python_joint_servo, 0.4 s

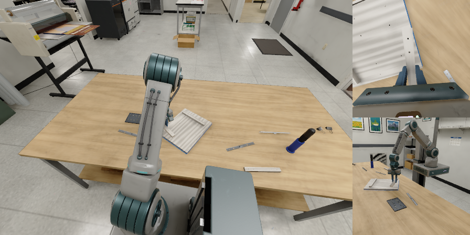R joints 96 44 16 106 -20 33 -26, 116 -496 78, 0 1 -100, 66 75 1, 21. Torso joints 534. Base. Head -80 47. Camera -63 71 786, 12 -67 -73, -98 -17 0
arm.servo_j([1.678, 0.762, 0.280, 1.847, -0.347, 0.582, -0.452])
arm.gripper.move(0.021)
torso.move(0.534)
base.move(0.000, 0.000, 0.000)
head.move(-1.395, 0.816)

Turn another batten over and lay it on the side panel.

arm.servo_j([1.875, 0.841, 0.329, 1.671, -0.382, 0.689, -0.775])
arm.gripper.move(0.001)
